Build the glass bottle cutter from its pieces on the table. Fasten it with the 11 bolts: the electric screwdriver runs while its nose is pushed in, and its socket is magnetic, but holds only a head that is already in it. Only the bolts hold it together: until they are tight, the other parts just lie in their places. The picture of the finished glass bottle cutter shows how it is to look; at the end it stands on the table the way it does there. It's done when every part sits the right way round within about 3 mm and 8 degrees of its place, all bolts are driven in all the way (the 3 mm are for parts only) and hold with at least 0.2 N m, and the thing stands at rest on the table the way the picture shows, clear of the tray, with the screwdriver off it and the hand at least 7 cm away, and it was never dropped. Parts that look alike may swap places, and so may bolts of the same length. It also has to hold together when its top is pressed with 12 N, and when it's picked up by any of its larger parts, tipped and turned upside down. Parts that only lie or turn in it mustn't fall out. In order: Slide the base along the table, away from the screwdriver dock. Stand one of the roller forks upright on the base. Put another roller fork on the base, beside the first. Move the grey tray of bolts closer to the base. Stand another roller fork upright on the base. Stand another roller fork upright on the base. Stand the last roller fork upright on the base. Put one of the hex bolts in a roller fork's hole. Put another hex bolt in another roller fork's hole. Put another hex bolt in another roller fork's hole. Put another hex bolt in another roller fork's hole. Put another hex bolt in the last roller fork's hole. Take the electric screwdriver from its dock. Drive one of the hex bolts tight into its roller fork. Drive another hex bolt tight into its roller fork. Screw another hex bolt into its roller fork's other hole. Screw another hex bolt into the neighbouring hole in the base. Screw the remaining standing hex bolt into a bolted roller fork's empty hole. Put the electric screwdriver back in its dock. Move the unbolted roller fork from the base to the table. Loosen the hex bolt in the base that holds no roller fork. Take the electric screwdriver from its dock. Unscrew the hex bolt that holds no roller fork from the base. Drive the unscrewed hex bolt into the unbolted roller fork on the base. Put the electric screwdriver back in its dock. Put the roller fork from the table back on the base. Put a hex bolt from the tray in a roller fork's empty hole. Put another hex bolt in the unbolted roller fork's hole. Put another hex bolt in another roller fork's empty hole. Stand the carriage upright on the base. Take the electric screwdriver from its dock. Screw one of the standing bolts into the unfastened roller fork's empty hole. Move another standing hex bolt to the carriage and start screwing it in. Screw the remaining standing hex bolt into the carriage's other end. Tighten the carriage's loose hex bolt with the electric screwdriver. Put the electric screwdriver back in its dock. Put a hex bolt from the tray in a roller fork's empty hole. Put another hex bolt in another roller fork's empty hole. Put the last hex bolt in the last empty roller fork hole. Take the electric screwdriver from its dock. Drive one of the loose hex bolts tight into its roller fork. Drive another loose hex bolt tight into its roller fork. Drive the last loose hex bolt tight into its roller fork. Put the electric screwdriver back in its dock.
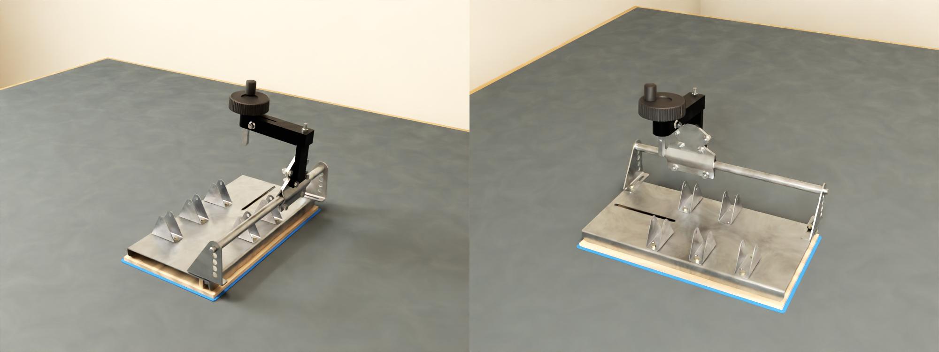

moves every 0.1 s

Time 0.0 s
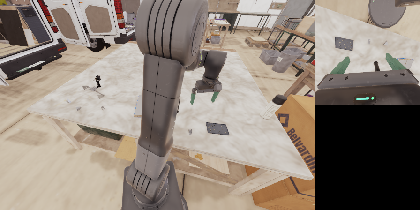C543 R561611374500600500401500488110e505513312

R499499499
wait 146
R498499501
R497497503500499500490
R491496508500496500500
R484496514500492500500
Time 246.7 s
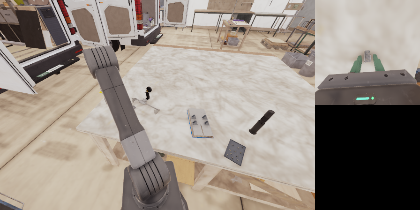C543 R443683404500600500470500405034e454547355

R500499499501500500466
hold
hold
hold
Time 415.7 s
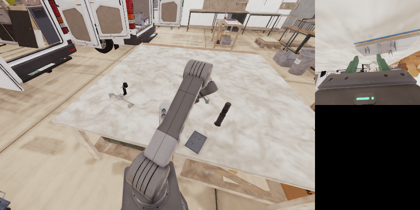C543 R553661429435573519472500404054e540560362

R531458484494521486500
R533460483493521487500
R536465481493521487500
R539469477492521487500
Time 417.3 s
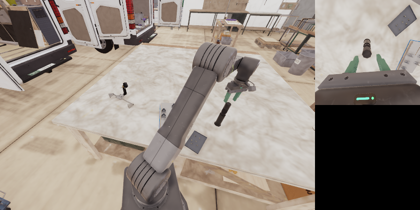C543 R614627393500600500402500480054e542541341

R499500499
hold
hold
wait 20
R499499499500501500500
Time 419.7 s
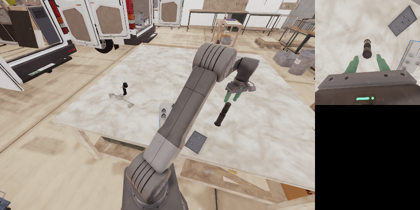C543 R614628393500600500402500480054e542541341

R499500499500505500500
R499502499500510500500
R500505499500518500500
R500509499500522500500
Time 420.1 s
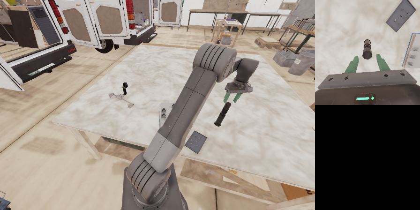C543 R614629393500600499400500500054e543542341

R500515499500520500500
R500519499500516500500
R500523499500509500500
R500526499
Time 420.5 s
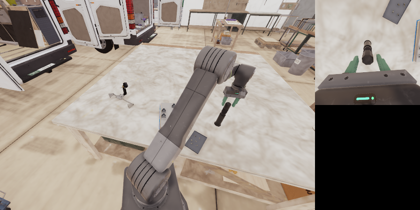C543 R615637393500600499402500519054e544544343

R498528499
R497527499
R498524499
R499521499
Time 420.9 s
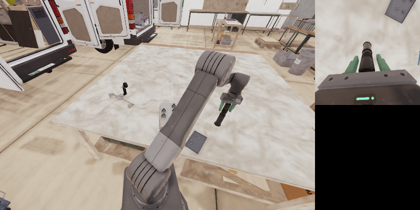C543 R614650393500600499402500519054e547548346

R500514499
R499509498
R499504498
R499501499
hold
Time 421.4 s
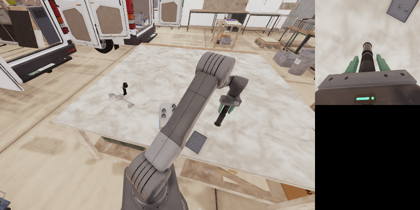C543 R614654393500600500402500519054e548550347

hold
R499501499
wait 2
R499501499500500500460
R499501499500500500460
R499501499500500500460
R499501499500500500460
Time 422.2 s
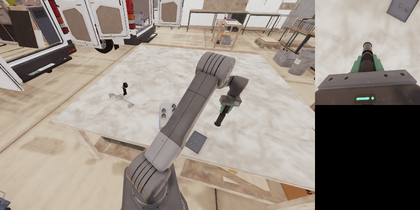C543 R614654393500600500402500519033e548550347

R499501499500500500490
R499501499500500500490
R499501499500500500490
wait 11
R499500499
R499496499
R499490499
R498478499
R498467499
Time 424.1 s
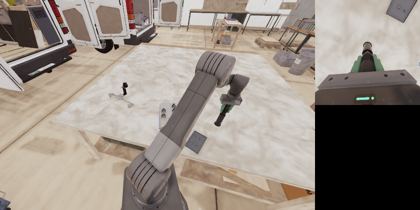C543 R614651393500600500402500519033e547548345

R499461498
R500460498
R500460498
R500461498
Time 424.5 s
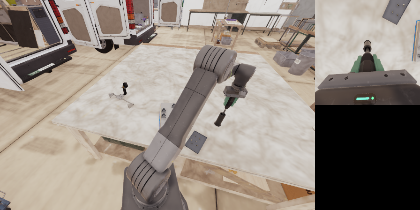C543 R614636392500600500402500519033e543543342

R499464499
R498470500
R498478500
R499485500
